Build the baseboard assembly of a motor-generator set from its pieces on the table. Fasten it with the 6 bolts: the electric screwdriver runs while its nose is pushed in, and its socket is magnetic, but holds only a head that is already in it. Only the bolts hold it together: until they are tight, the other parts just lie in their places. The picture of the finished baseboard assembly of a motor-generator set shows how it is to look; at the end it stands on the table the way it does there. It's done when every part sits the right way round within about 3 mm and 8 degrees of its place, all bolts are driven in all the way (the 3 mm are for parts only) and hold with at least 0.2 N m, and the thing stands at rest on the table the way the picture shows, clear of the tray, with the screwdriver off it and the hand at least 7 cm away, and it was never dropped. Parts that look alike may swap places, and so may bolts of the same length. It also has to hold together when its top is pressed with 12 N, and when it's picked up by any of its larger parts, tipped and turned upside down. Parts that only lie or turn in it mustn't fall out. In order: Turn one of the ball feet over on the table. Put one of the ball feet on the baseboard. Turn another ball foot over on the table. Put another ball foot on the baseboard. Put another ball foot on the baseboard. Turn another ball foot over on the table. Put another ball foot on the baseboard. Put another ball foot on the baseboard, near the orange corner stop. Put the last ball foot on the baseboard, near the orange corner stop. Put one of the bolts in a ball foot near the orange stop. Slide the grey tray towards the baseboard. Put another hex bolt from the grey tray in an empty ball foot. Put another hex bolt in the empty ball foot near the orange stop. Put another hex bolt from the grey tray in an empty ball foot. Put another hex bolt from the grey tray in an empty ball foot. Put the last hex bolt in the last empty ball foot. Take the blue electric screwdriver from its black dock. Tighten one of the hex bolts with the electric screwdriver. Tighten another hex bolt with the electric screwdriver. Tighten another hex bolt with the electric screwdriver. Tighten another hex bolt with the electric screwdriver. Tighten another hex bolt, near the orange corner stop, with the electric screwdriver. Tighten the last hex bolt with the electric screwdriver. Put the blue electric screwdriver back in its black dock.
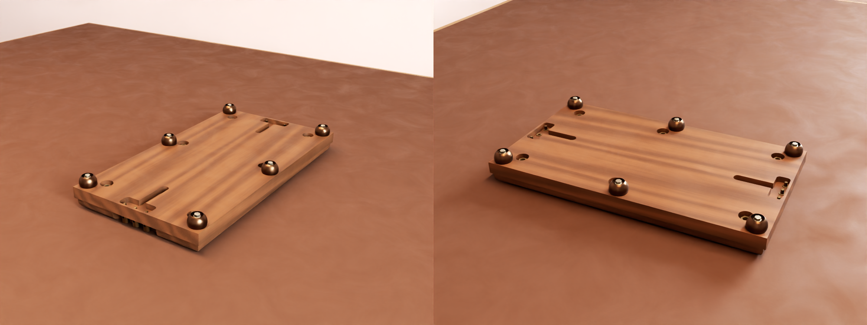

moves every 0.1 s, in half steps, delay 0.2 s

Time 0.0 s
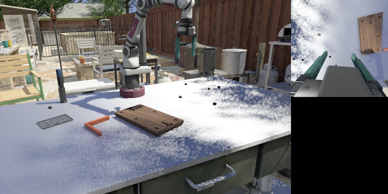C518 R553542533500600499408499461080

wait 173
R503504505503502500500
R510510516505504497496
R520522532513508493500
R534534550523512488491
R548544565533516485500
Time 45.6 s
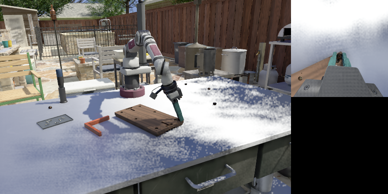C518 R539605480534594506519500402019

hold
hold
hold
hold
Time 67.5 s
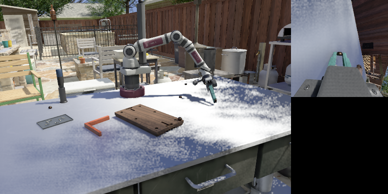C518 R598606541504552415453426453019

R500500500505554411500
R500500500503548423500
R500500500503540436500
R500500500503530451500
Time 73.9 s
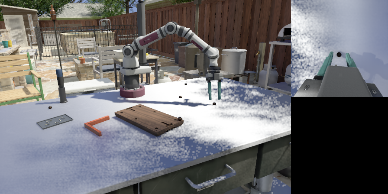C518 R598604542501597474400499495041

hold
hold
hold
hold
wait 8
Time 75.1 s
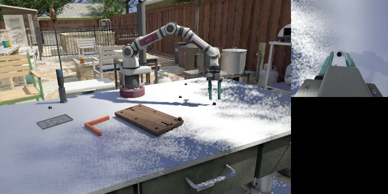C518 R598604542501597475400500496038

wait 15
R500500500500500500496
R500506500
R500514500
R500522500
R500526500499500502497
R500526500
R500522500
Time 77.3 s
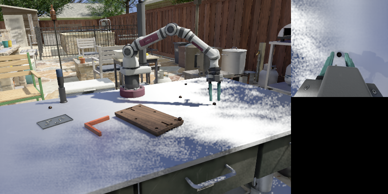C518 R598607542501597475400500496031

R500514500
hold
hold
R500500500501500498496
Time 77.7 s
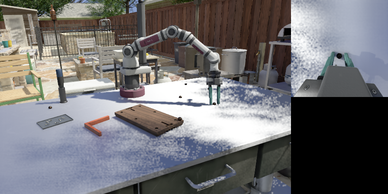C518 R597611542500597475400499496031

hold
hold
R500500500500500500496
hold
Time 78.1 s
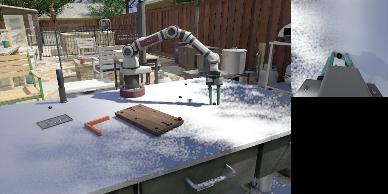C518 R597611542501597475400500496028

R500500500500500500496
hold
R500500500500500500496
hold
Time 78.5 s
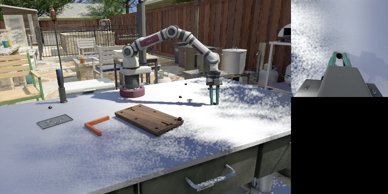C518 R598611542501597475400500496020

hold
hold
R500500500500500500496
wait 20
R500498500
R500486500
R500470500
R497442497
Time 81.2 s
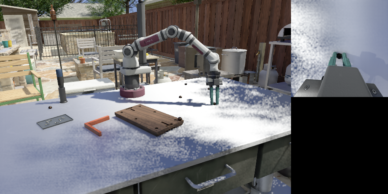C518 R598611542501597475400500496019

R489422491
R467430468499504502500
R442458445499508502500
R425482427499510502500
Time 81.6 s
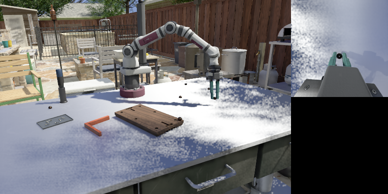C518 R596599540501597475400500496019

R419494422500510503500
R419498419500510503500
R419498419499510502500
R420500417499512502500
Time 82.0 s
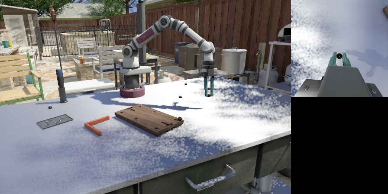C518 R581595526499597475400500502019

R422500419499510502500
R422502419499510502500
R420502417499510502500
R419502416499512502500
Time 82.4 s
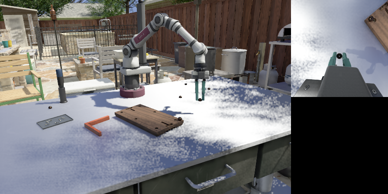C518 R567595511498597476400500508019

R420502417499510502500
R421502416499510502500
R423502414499510502500
R421500416497510500500
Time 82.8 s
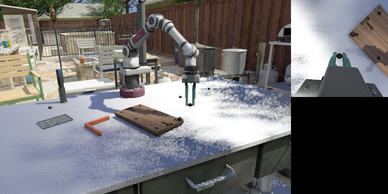C518 R549595493496597476401499516019

R423500417497510500500
R422500419500510500500
R420500417499508502500
R419500419497508500500
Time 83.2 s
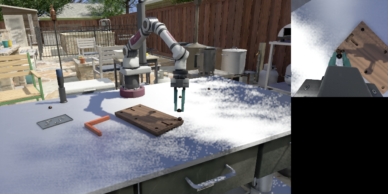C518 R533595476494597477403499523019

R419500422497508500500
R424508428497508500500
R432518435499506502500
R456528456499504502500
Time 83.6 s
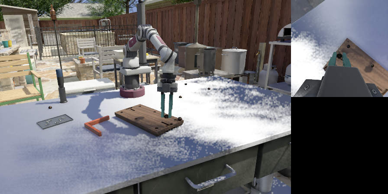C518 R519595462493597477404500528019

R479532478
R495522493
R498510499
hold
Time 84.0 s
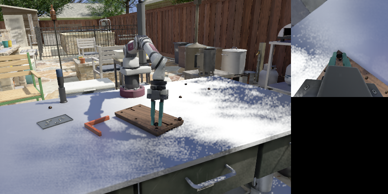C518 R510600453492597477405499531019

hold
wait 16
R500506500
R500514500
R500516500
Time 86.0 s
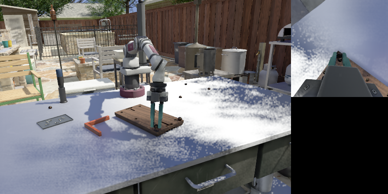C518 R510601453492597477405499530019

R500512500
R500508500
R500508500
hold
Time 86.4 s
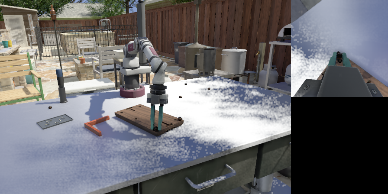C518 R509604453492597477405499530019

R500502500500500500514
R500502500500500500510
hold
hold
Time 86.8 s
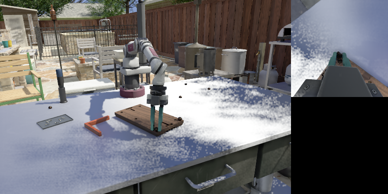C518 R509605453492597477405499530019

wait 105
R500498500
R502486501
R503470503
R520458524501498498500
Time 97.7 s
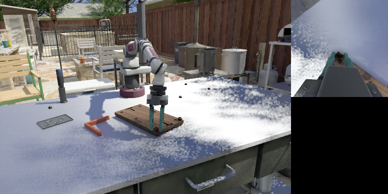C518 R510605453492597477405499530029

R541450548501496498500
R557464572501494498500
R566486587504492498504
R570498595504492498500
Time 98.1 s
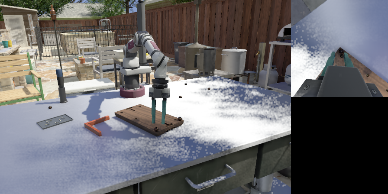C518 R515596459493597476404500529029

R569500599506490499500
R566500600506490499500
R563500600507490498500
R563500603505490497500
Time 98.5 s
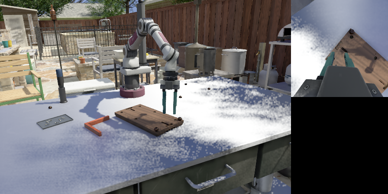C518 R529595478495597478403500522033

R562500604505490497503
R559502605507490498500
R558502603507488498500
R557502605507488498500
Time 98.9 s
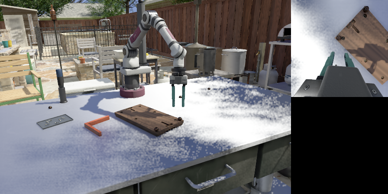C518 R540595496498598479401501516033

R557500605507488498503
R555500606508486499497
R554500605508486499500
R554502605508486499500
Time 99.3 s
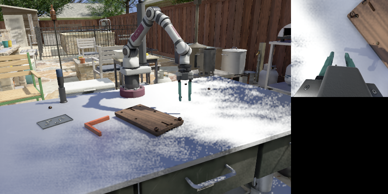C518 R552595517500598482400502508036

R555500606508486499500
R558500609507484501500
R560500607507484501500
R561500606508486499500
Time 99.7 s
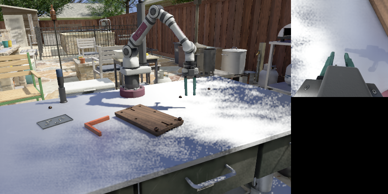C518 R564595541502599486400501497033

R562500604508486499503
R565502601508486499500
R565502601507486501500
R568502601507486501500
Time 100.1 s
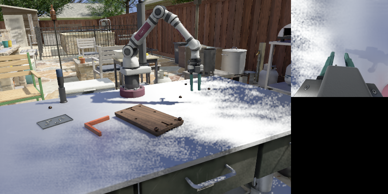C518 R575595560502599490401501488035

R565502601507486501500
R565502601507486501500
R566500602506486499504
R566500602506488499500
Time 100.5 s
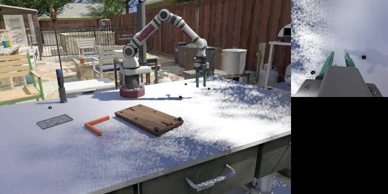C518 R589595583501600494403500478036

R565500601506488499500
R562502602504488501500
R559504602504490501500
R549520586506492499500
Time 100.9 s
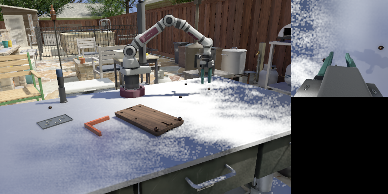C518 R602595603500600496405499469040

R535538565506494499503
R521546538
R510542516501498498500
R505528504
